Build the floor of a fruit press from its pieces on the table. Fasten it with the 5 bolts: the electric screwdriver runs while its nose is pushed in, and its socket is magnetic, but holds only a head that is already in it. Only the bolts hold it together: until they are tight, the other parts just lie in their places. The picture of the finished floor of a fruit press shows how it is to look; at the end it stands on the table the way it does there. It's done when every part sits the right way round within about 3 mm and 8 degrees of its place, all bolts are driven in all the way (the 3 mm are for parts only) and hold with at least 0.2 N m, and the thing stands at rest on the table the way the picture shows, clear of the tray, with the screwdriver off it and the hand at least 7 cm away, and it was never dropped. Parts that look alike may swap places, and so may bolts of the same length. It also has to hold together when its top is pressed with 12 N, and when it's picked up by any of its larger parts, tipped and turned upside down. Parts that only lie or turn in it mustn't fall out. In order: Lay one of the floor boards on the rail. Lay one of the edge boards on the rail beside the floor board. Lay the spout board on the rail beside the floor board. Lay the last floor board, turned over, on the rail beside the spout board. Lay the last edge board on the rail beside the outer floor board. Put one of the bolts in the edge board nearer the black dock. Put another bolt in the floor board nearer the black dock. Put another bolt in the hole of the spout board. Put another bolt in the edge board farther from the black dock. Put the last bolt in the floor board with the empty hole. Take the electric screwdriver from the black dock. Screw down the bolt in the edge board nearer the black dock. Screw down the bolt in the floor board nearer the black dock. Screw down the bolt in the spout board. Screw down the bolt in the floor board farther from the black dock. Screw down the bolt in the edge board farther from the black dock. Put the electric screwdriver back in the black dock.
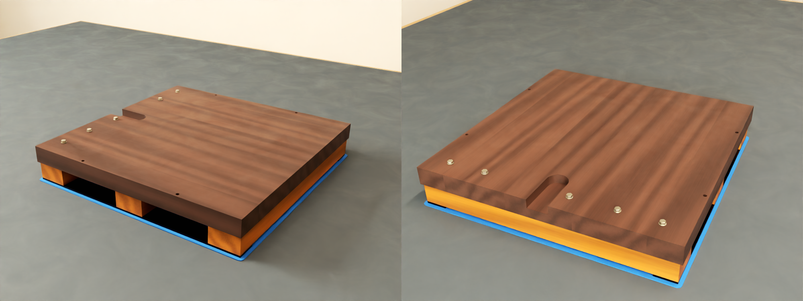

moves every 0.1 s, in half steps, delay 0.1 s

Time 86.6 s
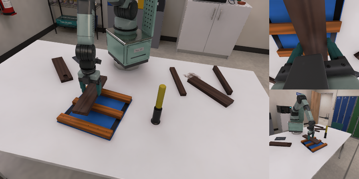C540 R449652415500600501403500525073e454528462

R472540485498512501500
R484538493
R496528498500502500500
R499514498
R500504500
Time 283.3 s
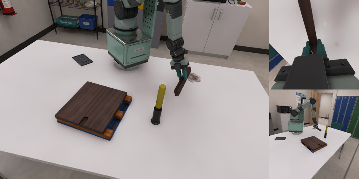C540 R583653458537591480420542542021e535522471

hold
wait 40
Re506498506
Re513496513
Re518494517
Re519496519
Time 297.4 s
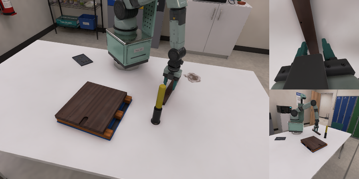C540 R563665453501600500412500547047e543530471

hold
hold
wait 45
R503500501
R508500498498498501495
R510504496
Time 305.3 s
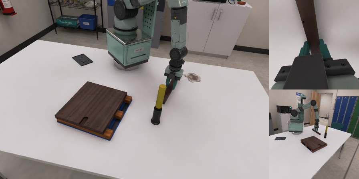C540 R565662452500600500411500546033e542526474

R481428493
R458444486499498503500
R431468476499496503500
R408488469500496504500
R400498467499496506500
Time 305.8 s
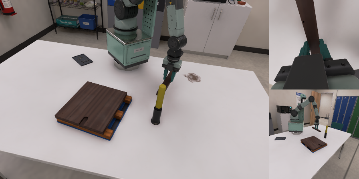C540 R553648448498600500411499545033e530515475

R400500460499496506500e444496471
R404500451501494506500
R409498443501494506500
R413496434501496506500
R414496426501496506500
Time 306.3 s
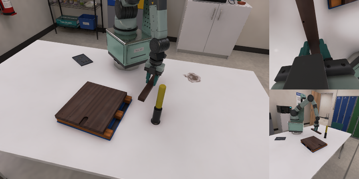C540 R527648435493600500409494540033e514516466

R422496423501496506500
R431500423503494505500
R435502418502496503500
R438502414502496503500
R439500416502496503500
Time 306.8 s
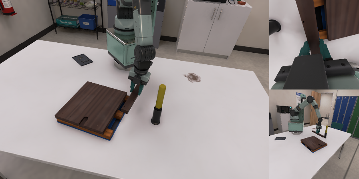C540 R506647413489599502407489536033e500524456

R446504423502496503500
R453514435502498503500
R465528454
R476538472501498502500
R484540486
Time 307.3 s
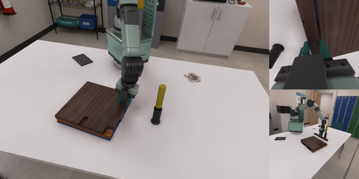C540 R494652395486599505407485533033e494536449

R492534495
R497520499
hold
R502500499
hold
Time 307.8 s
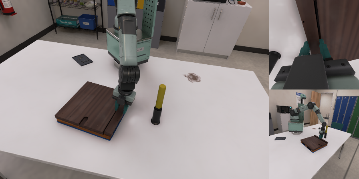C540 R492658394486599505407485533033e493540447

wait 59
R498500501
R495502503
R492504502
R492504502
R496506500
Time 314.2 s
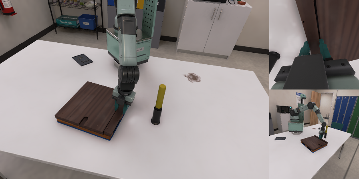C540 R491659395486599505407485533033e493541447

R497506499
hold
R500502500
hold
hold
hold
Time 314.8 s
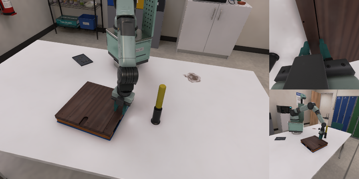C540 R491660395486599505407485533033e493541446

hold
hold
hold
R500502500500500500514
R498502501500500500511
hold
R500500500
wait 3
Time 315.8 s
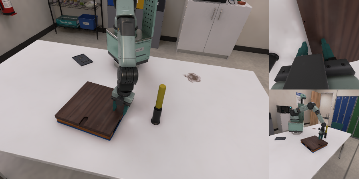C540 R491660395486599505407485533044e493541446

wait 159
R500498500
R498488501
R498472501
R499452503500502500500
R492444510500504500503
R475458527499508498500
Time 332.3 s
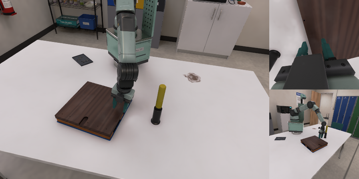C540 R491652395486599505407485534044e492534450

R457476545501512497495
R442492562501516497500
R431500571501518497489
R429502572501518497500
R429504572501518497497
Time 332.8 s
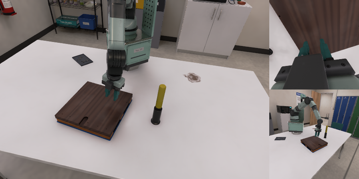C540 R476648410489599506412488546036e482524457

R429506572501518497500
R430504573501518497497
R429504576501518497500
R431502575499518498500
R432504577499518498500
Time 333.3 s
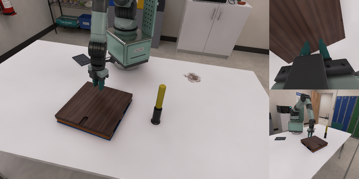C540 R456649431493599507421490561030e469518464

R438504578498516497495
R438504583499514498500
R437506585499516498500
R437506585499516498500
R442506585499516498495
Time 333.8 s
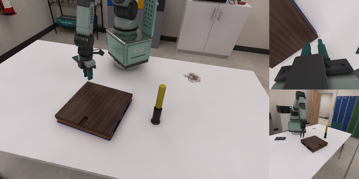C540 R439650453496600506431493572025e453515474

R446506585499516498500
R448506588499516498500
R450506590499516498500
R451506591497516499496
R453506592497516499500
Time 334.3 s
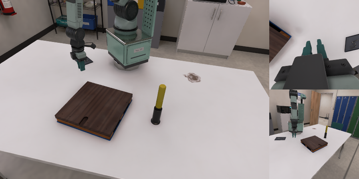C540 R424652477499600505443495582016e438514489

R455504591498514501500
R456504593500514500500
R458504592499516498500
R456504593497518499500
R459502593498518501500
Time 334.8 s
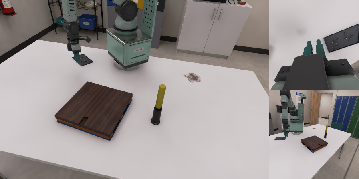C540 R411653503500600503456497590016e426515510

R465504592498518501500
R465504596498518501500
R466504594498516501500
R470508584498514501500
R476518569498514501500
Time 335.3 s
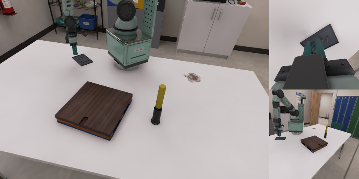C540 R401654528500600501471499596016e421517533

R485526544500510500500
R492524521500504500500
R498518508
R500510500
R500504500
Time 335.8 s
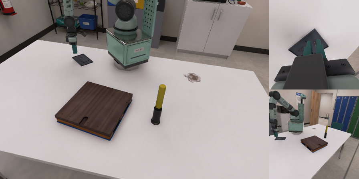C540 R399660536500600500476500597016e417522539

hold
hold
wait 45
R500500500500500500503
R502506499
R504512500500498500497
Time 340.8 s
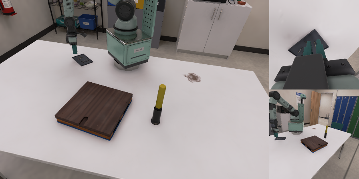C540 R399661536500600500476500597019e417522538

R507522500500496500500
R509532499501496502500
R509534499
R507528500500498500500
R503522501
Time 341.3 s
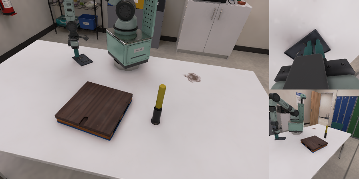C540 R401668536499600501474499596013e412529536

R501518502
R500510500
R500504500
hold
R500502500500500500496
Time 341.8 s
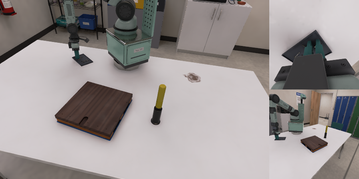C540 R401670536500600500473500596013e411531536

hold
R501502502501500502497
hold
hold
hold
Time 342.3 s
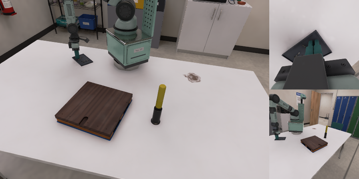C540 R401670536499600501473499596006e411531535

hold
hold
hold
hold
R500502500
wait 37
R500498500
R500488500
R500470500
R498446501
R502434492500498500500
R511438472499494503500
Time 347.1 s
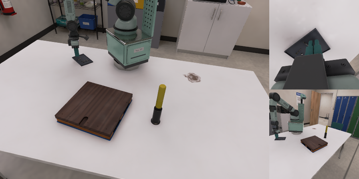C540 R401662536499600501473499596006e418521536

R522452451500490507500
R532470426500486512500
R539488408501482513500
R541496399499480514500
R539496399497478514500e539498380
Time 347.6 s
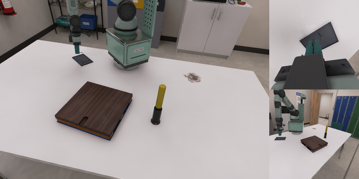C540 R409653518489599500461496592006e427513513

R538496397497478514500
R537496395495480515500
R539496396494480513500
R539494399494480513500
R542492397492478514500
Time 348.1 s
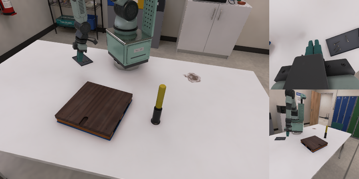C540 R419651489477597493445493583006e443514484

R541492399491478512500
R542494397491480512500
R544494396491480512500
R543494398490478511500
R540494400487478510500
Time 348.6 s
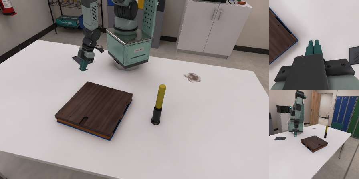C540 R431649461468593480430492571006e463514469

R539494399487480510500
R540492400489480509500
R544490396486478508500
R544490396486478508500
R548490395486478508500
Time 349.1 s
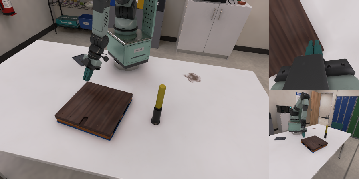C540 R443647433466586462418493557006e478517462

R547492401485480507500
R547492396484478505500
R543492398486478504500
R548492395484478505500
R548492395483478503500
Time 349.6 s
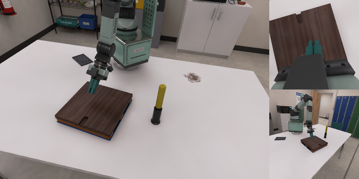C540 R456645405471578445408494540006e487522457

R548492395484478501500
R547490394484478501500
R548488398484478501500
R547488401484478501500
R545494409486480499500
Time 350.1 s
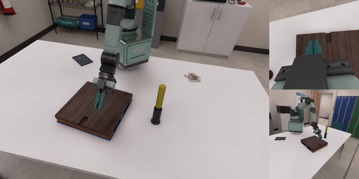C540 R470642376483568429402497521006e488530452

R539506422487482498500
R524524448490488499500
R513536471494494499500
R503536486497496499500
R498524497
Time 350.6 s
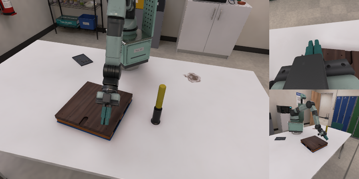C540 R477648361492562422400499509006e486541447

R498512501
hold
hold
hold
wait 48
R500504500
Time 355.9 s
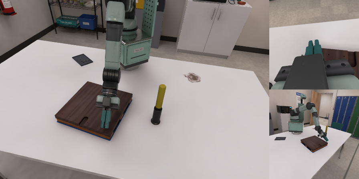C540 R477650361493562422400499509006e485542446

R500510500499500498500
R500510500
R500506500
R502506499
R500508500
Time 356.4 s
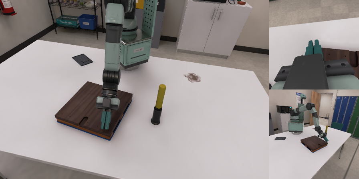C540 R477652360493562422400500509006e485544445

hold
R498504501
hold
R499504503
hold
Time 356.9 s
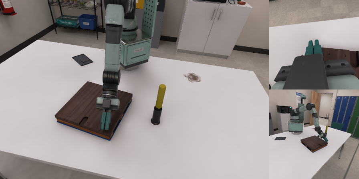C540 R477653361493561421400500509006e484545445

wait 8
R500504504
R500504507
R502506511
R502508515
R502512518e512500500
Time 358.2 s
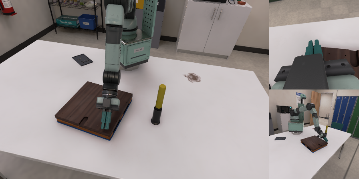C540 R477653362493560421400500509007e485544445

R502512518
R503514520
R500516519
R499516517
R499518514
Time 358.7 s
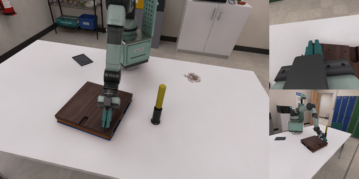C540 R478654365493560421400500509007e486545445

R501516509
hold
hold
hold
R500504504
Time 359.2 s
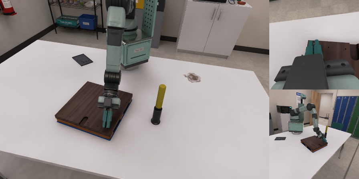C540 R478656366493561421400500509006e486545445

hold
hold
R499502503503500501509
hold
R499502503
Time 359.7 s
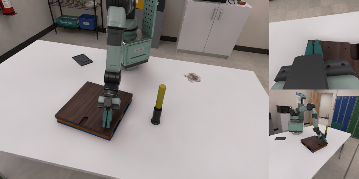C540 R478656366493561421400500509015e486546445

hold
hold
hold
hold
hold
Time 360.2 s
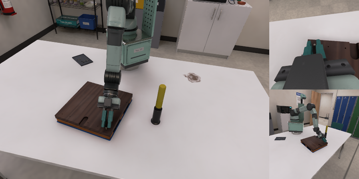C540 R478656366493562422400500509015e486545445

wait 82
R500494500
R498484501
R495466503499502498500
R494450509501506497500
R486454523504514491500
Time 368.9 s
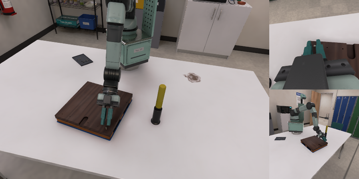C540 R477649367492562422401501511015e486539447

R475472539505524485500
R461488559508538479500
R455500572508548471500
R449508581509552469500
R442510589508556467500
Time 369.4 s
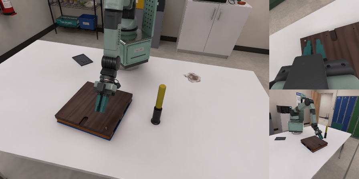C540 R466646384480570432414520546015e481529453

R441508591506558468500
R442508592506558471500
R443508594504558472500
R447508589502554473500
R445508595502556473500
